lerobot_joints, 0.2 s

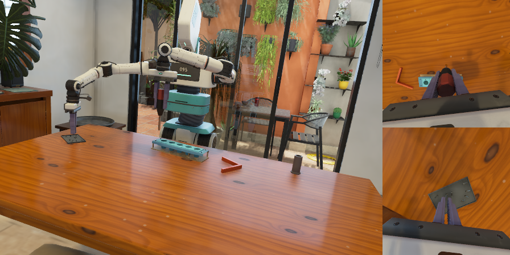R joints 78 63 -95 68 -89 73 -110, 493 -498 40, 0 1 -100, 90 43 1, 8. L joints 98 13 -82 71 -86 102 61, 519 48 271, 0 0 -100, 2 -100 0, 35. Torso joints 357. Base. Camera 1725 634 500, -92 -32 -23, -35 93 10
{"right_j1.pos": 77.6, "right_j2.pos": 63.0, "right_j3.pos": -94.9, "right_j4.pos": 68.3, "right_j5.pos": -88.9, "right_j6.pos": 73.1, "right_j7.pos": -110.0, "right_grip.pos": 6, "left_j1.pos": 98.2, "left_j2.pos": 12.6, "left_j3.pos": -82.0, "left_j4.pos": 71.2, "left_j5.pos": -85.7, "left_j6.pos": 102.0, "left_j7.pos": 60.7, "left_grip.pos": 27, "t1.pos": 356.5, "forward.pos": 0.0, "left.pos": 0.0, "turn_left.pos": 0.0}

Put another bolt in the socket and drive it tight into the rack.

{"right_j1.pos": 77.3, "right_j2.pos": 63.0, "right_j3.pos": -94.9, "right_j4.pos": 68.4, "right_j5.pos": -88.9, "right_j6.pos": 72.7, "right_j7.pos": -109.6, "right_grip.pos": 10, "left_j1.pos": 98.3, "left_j2.pos": 12.6, "left_j3.pos": -81.9, "left_j4.pos": 71.2, "left_j5.pos": -85.7, "left_j6.pos": 102.1, "left_j7.pos": 60.7, "left_grip.pos": 0, "t1.pos": 356.6, "forward.pos": 0.0, "left.pos": 0.0, "turn_left.pos": 0.0}
